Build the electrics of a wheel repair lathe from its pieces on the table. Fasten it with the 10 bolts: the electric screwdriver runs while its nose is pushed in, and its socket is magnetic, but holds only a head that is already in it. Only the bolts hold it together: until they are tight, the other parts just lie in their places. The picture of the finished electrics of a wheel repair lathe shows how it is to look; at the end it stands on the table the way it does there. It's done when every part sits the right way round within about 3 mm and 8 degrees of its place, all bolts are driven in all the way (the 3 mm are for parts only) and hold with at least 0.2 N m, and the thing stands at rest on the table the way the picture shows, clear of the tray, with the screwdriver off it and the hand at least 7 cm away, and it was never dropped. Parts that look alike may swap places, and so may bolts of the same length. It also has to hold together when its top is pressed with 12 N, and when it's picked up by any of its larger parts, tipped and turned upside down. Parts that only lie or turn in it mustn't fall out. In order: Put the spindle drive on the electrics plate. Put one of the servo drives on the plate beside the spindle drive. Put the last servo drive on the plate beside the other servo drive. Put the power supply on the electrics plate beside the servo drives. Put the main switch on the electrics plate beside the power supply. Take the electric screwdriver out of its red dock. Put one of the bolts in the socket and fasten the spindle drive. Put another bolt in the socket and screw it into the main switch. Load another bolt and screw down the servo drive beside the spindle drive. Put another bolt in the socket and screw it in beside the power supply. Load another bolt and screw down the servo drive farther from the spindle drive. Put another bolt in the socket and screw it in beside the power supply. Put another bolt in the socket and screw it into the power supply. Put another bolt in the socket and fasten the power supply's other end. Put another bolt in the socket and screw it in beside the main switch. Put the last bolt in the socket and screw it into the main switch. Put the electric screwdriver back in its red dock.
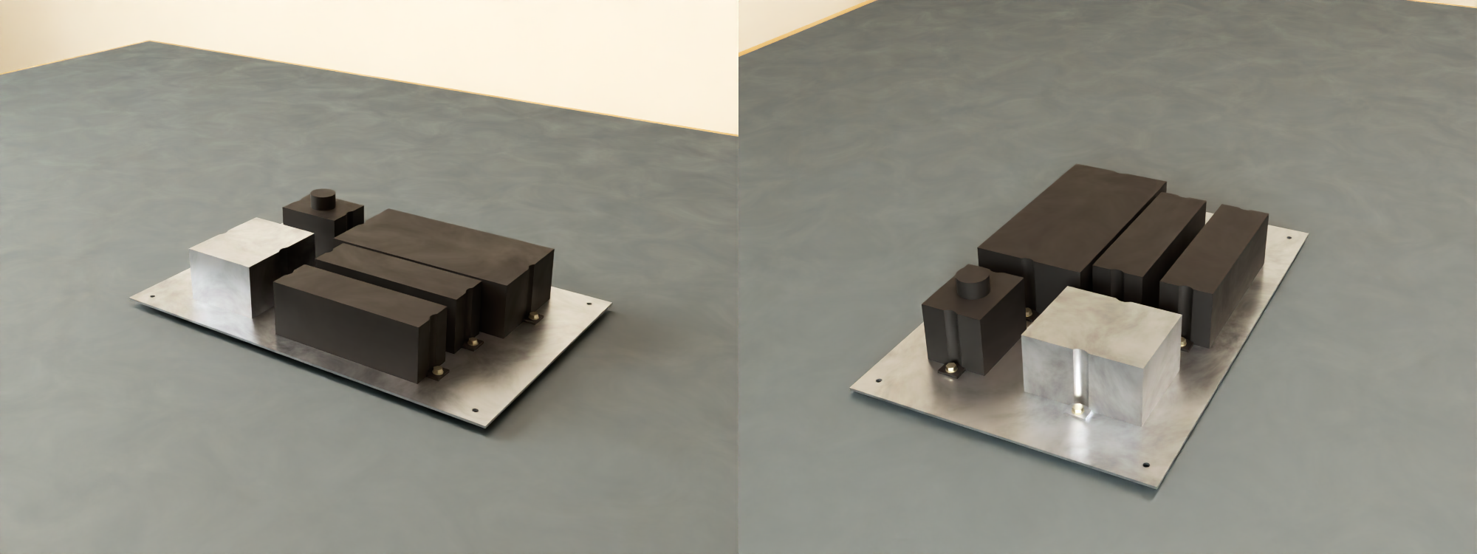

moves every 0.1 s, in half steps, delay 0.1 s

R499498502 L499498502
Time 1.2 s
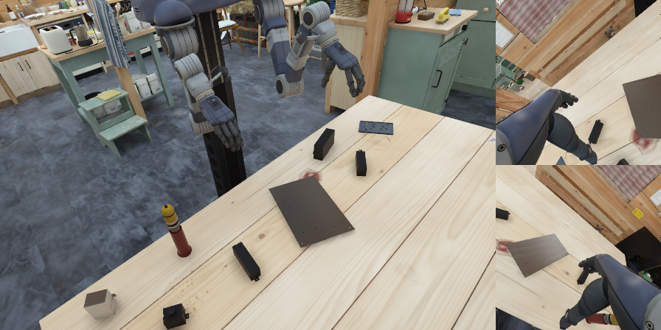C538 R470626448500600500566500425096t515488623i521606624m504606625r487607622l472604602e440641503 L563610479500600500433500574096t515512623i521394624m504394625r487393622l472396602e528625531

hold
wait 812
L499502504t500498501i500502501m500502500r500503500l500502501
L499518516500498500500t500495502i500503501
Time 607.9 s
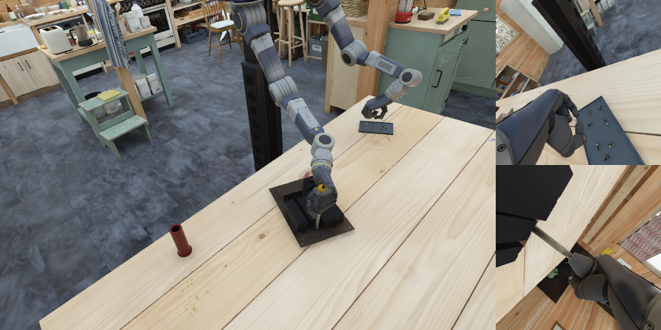C538 R524659393425514436566522428000t536565602i519535571m505534571r491530566l479529564e520624516 L622686547500600499595500470003t517466606i518440608m507457574r490460566l479461560e609627600

R501492498
Rl500510483
R501492503
R498492506
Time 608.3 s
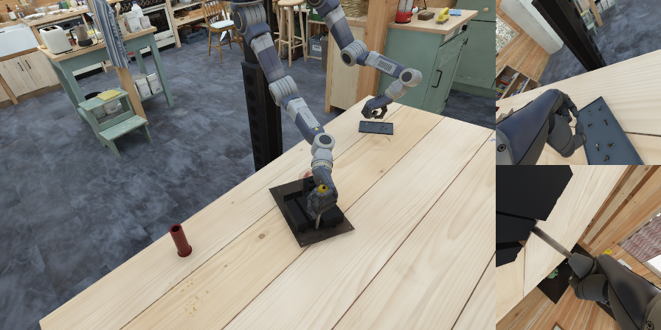C538 R524659393425514435566523428000t536565602i519535571m505534571r491530566l479529564e520624515 L622686547500600499595500470003t517466606i518440608m507457574r490460566l479461560e609627600

R497494508m501509488
R497494508i502507482
hold
hold
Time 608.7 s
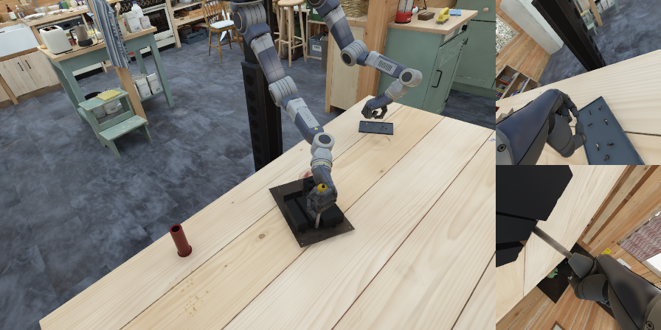C538 R524659394425513435566521428000t536565602i520535571m506534571r491530566l479529564e520625516 L622686547500600499595500470003t517466606i518440608m507457574r490460566l479461560e609627600

hold
hold
Rm500509488r499513491
hold
hold
hold
hold
hold
Rm499509488
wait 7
Rl499510483
Rm500510488
hold
Rr498513491
hold
Rl501510484
hold
hold
R498498506497500498500
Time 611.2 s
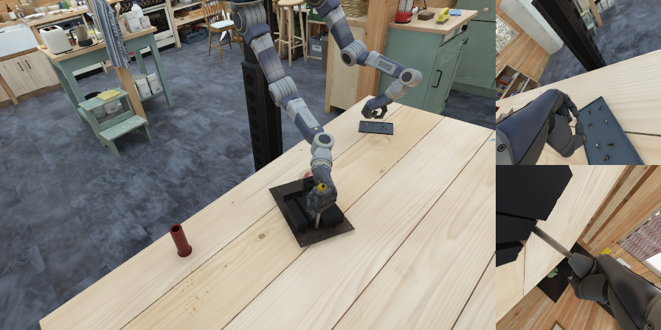C538 R524659394425513436566521428000t536565602i520535571m505534571r491530566l478529564e520625516 L622686547500600499595500470003t517466606i518440608m507457574r490460566l479461560e609627600

R497500508
R496502509497500498500
R496506509495500497500l502510483
R496508509m501509488
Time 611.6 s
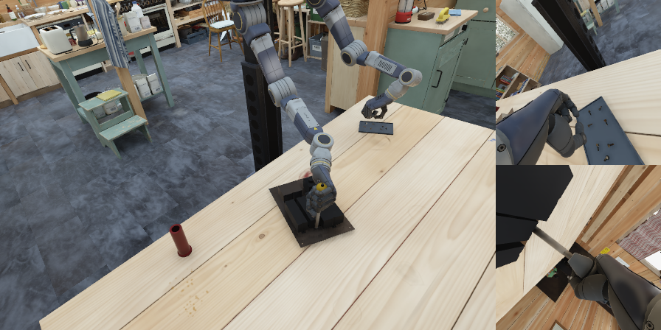C538 R524659395425512435566519427000t536565602i520535571m505534571r491530566l478529564e518626518 L622686547500600499595500470003t517466606i518440608m507457574r490460566l479461560e609626600

R499510509497500498500t498506497
R499512509494500498500
R498514511r499513491
R499512509496502499500
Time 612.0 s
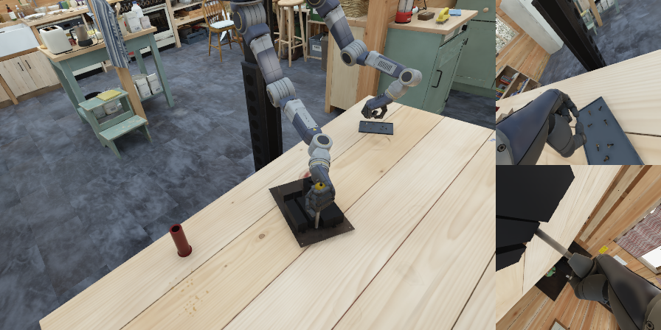C538 R523660396425512434567516427000t536565602i520535571m506534571r491530566l478529564e517627518 L622686547500600499595500470003t517466606i518440608m507457574r490460566l479461560e609626600

Rm500509488
Ri501507482
hold
hold
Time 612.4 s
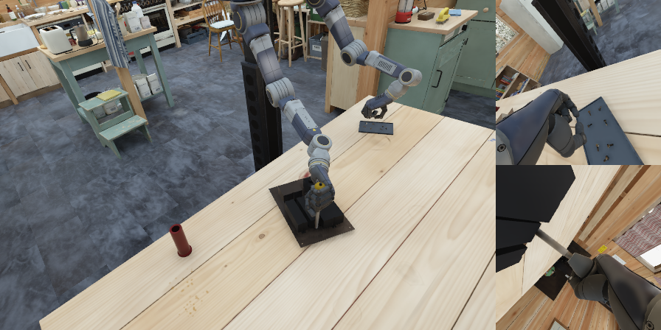C538 R523660396426511434567516427000t536565602i520535571m506534571r491530566l478529564e517627518 L622686547500600499595500470003t517466606i518440608m507457574r490460566l479461560e609626600

hold
Rl502511484
hold
Rm499509488
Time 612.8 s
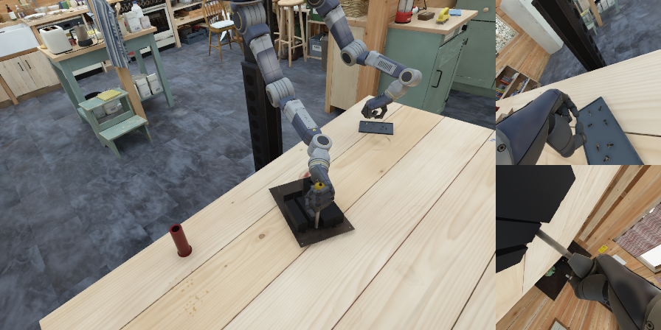C538 R523660396425512435566516427000t536565602i519535571m506534571r491530566l479529564e517627518 L622686547500600499595500470003t517466606i518440608m507457574r490460566l479461560e609626600

hold
Rt497506496i502507482
hold
hold
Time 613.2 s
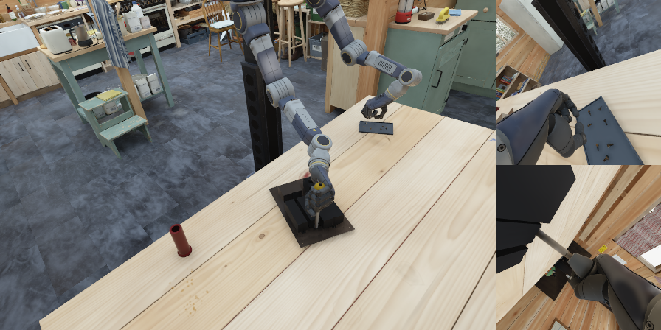C538 R523660396425512435566516427000t536565602i520535571m505534571r491530566l479529564e517627518 L623686547500600499595500470003t517466606i518440608m507457574r490460566l479461560e609626600

hold
Rm500509488l500510483
hold
Rt498506496
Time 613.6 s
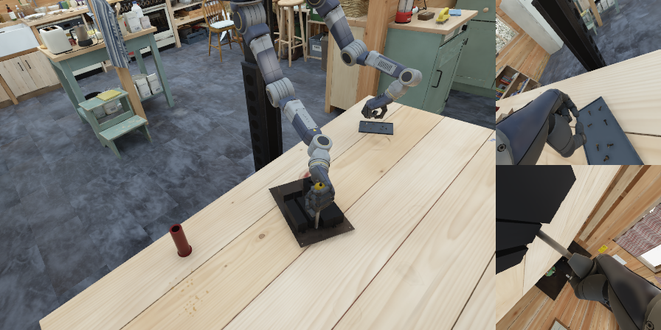C538 R523660396425512435566516427000t536565602i520535571m505534570r491530566l479529564e517627518 L623686547500600499595500470003t517466606i518440608m507457574r490460566l479461560e609626600

hold
hold
hold
Rm501509488
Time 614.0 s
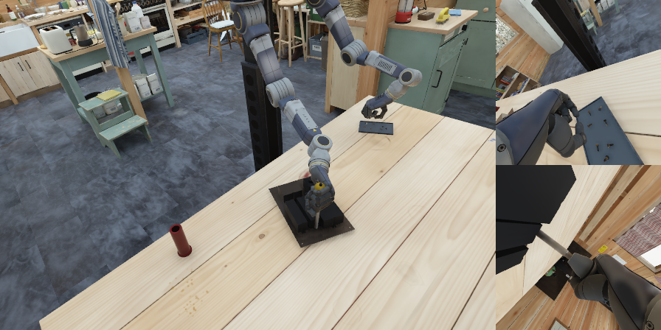C538 R523660396425512435566516427000t536566601i520535571m505534570r491530566l479529564e517627518 L622686547500600499595500470003t517466606i518440608m507457574r490460566l479461560e609626600

hold
Rr498513491
hold
hold
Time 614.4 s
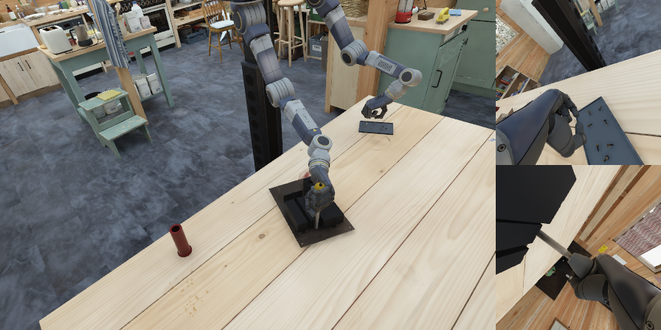C538 R523660396425512435566516427000t536566601i520535571m506534570r491530566l479529564e517627518 L622686547500600499595500470003t517466606i518440608m507457574r490460566l479461560e609626600

Rt498505497
Rl500510484
Rm500509488
hold
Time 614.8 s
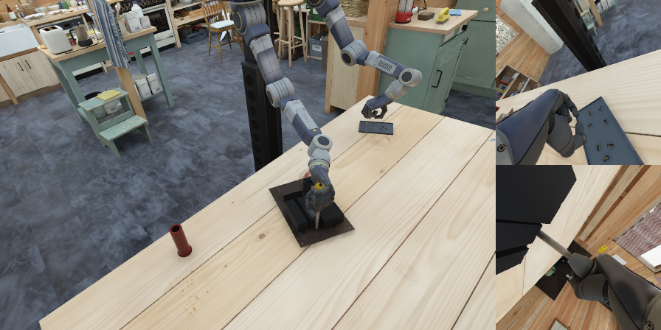C538 R523660396425511434567516427000t536565601i520535571m506534571r491530566l479529564e517627518 L622686547500600499595500470003t517466606i518440608m507457574r490460566l479461560e609626600

Rr499513491
hold
hold
Ri502507483
Rl499510484
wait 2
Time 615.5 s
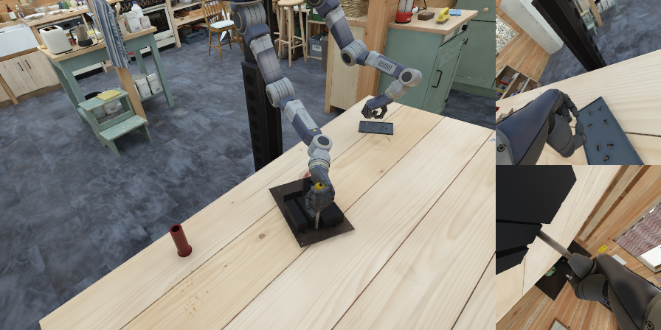C538 R523660396425511435566516427000t536565601i520535571m506534571r491530566l477529563e517627518 L622686547500600499595500470003t517466606i518440608m507457574r490460566l479461560e609626600

R499504504
R499498504l501510484
R499488504e508500505
R499478504
R501462503m499509488
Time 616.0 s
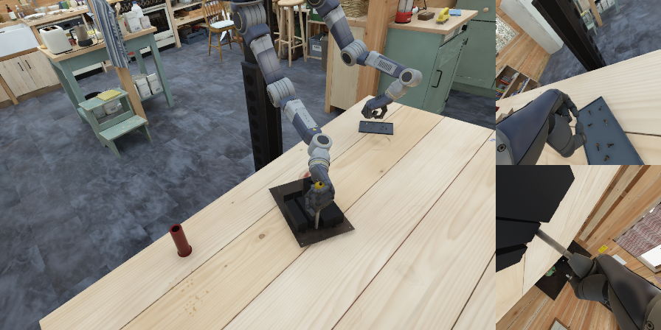C538 R523659396425511435566516427000t536565601i520535571m506534571r491530566l478529563e518627520 L623686547500600499595500470003t517466606i518440608m507457574r490460566l479461560e609626600

R501446503t497506497l501510484
R501446503 L498498506500500500500
R500450500
R501458498l502510484
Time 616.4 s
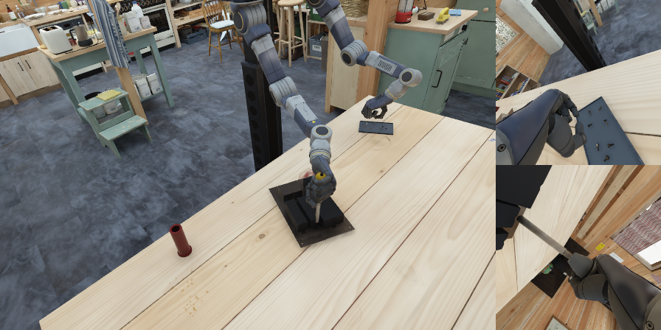C538 R523648396425510435566515426000t536565602i520535571m505534570r491530566l478529563e521627522 L622686547500600499595500470003t517466606i518440608m507457574r490460566l479461560e609627600

R502468501
R499476502501500498500m500509488
R499482502
R499488502t498506497
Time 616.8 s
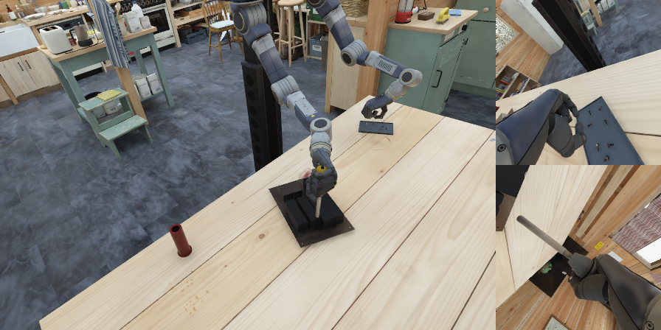C538 R524643396425511435566515426000t536565602i520535571m505534570r491530566l478529563e523627522 L622686547500600499595500470003t517466606i518440608m507457574r490460566l479461560e609626600

R499492502
R499494502
hold
hold
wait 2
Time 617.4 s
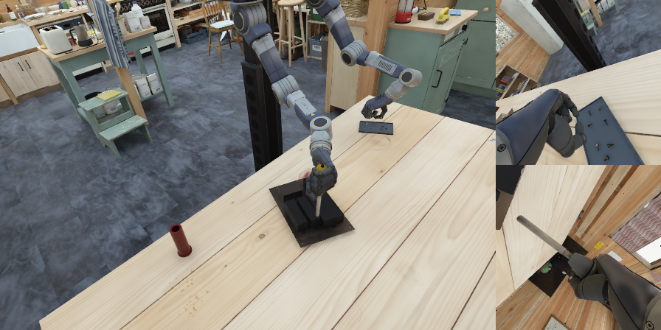C538 R524643395425511435566515426000t536565602i520535571m505534570r491530566l479529564e523627522 L622686547500600499595500470003t517466606i518440608m507457574r490460566l479461560e609626600

hold
Rt497506496
Ri501507483l502511483
hold
hold
hold
hold
Rl501511483
Rm500509488r498513491
hold
hold
Rl501510484
hold
Rl500510484
hold
hold
hold
hold
hold
hold
Rl500510484
hold
hold
Ri502507482r499513491
hold
hold
Rt498505497
hold
hold
hold
Rl500510485
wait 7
Rl499510485
hold
hold
Ri502507483
Rl501510485
hold
hold
hold
hold
hold
Rl502510484
hold
hold
hold
Rr498513491
hold
hold
hold
hold
Rl502511484
hold
hold
hold
Rr498513492
Ri501507483
hold
hold
hold
hold
Rr499513491
hold
hold
Rl500510484
hold
hold
hold
hold
hold
hold
Rl500510484 L499506502
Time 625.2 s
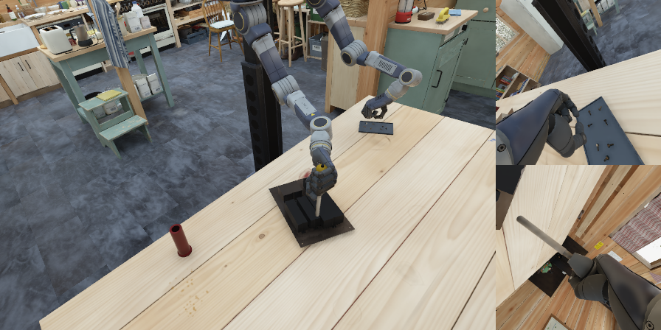C538 R524643395425511435566515426000t536565602i520535571m505534570r491530566l479529564e523627522 L622686547500600499595500470003t517466606i518440608m507457574r490460566l479461560e609626600

L499518502
Rt497504497 L499528502
L501536503
L501540503
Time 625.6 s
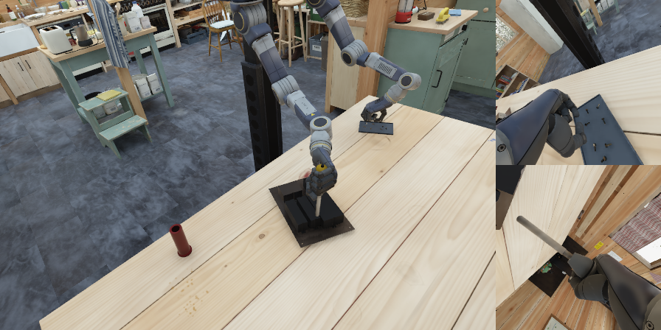C538 R524643395425511435566515426000t536565601i519535571m505534570r491530566l479529564e523627522 L622691547500600499595500470003t517466606i518440608m507457574r490460566l479461560e609626599

Rm501509488 L501540503
Rt498504498i502507482 L499532502
L499518502
L499508502
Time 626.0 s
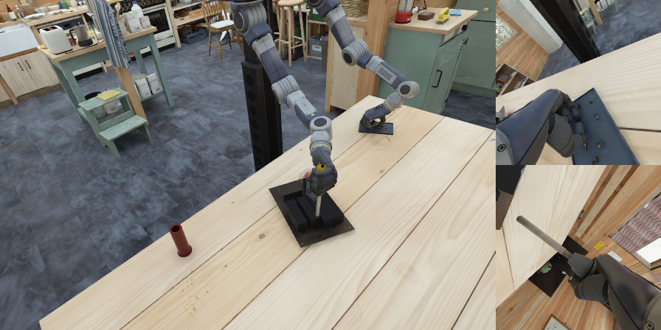C538 R524643395425511435566515426000t536565601i520535571m506534570r491530566l479529564e523627522 L623699547500600500595500470003t517466606i518440608m507457574r490460566l479461560e610625597

Rm500509488 L498506503
L498504503
R501496503
hold
